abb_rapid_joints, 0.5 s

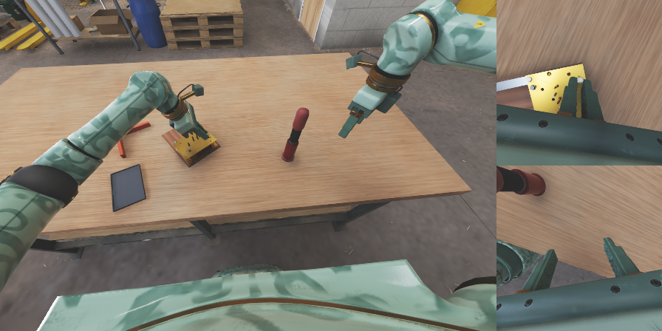R joints 119 62 -108 108 -115 103 -25, 487 -322 182, 1 0 -100, 61 -79 0, 70. L joints 68 28 -54 85 101 -98 -3, 588 110 82, 11 -40 -91, -97 -23 -2, 8. Torso joints 249. Base. Camera 174 -7 509, 54 -5 -84, -9 -100 0
T_ROB_R: MoveAbsJ [119.0,61.6,-107.6,107.7,-115.3,103.0,-24.9], vmax, fine, tool0;
T_ROB_R: g_MoveTo 70.0;
T_ROB_L: MoveAbsJ [67.8,28.3,-54.2,84.7,100.5,-98.4,-3.2], vmax, fine, tool0;
T_ROB_L: g_MoveTo 8.2;
Set_torso [249.3];
Set_base [0.0,0.0,0.0];

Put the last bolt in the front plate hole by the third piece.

T_ROB_R: MoveAbsJ [118.9,61.6,-107.5,107.6,-115.2,102.9,-24.9], vmax, fine, tool0;
T_ROB_L: MoveAbsJ [66.6,27.2,-54.0,82.3,99.3,-96.4,-4.1], vmax, fine, tool0;
T_ROB_L: g_MoveTo 0.2;
